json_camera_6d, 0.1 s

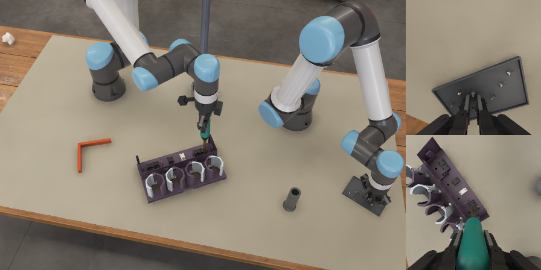R 9 -40 1311, -1 58 81, 28 -78 56, 36. L 616 222 1351, 18 50 85, -47 -72 52, 10. Camera 2011, 0 -59 -81
{"right": {"position": [0.009, -0.040, 1.311], "rotation": [-0.961, -0.231, 0.150, 0.275, -0.780, 0.562], "gripper": 0.036}, "left": {"position": [0.616, 0.222, 1.351], "rotation": [-0.865, 0.491, -0.104, -0.468, -0.715, 0.518], "gripper": 0.010}}

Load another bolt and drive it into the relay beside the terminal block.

{"right": {"position": [0.007, -0.040, 1.310], "rotation": [-0.961, -0.229, 0.153, 0.275, -0.781, 0.560], "gripper": 0.026}, "left": {"position": [0.616, 0.223, 1.352], "rotation": [-0.865, 0.491, -0.104, -0.468, -0.715, 0.519], "gripper": 0.010}}
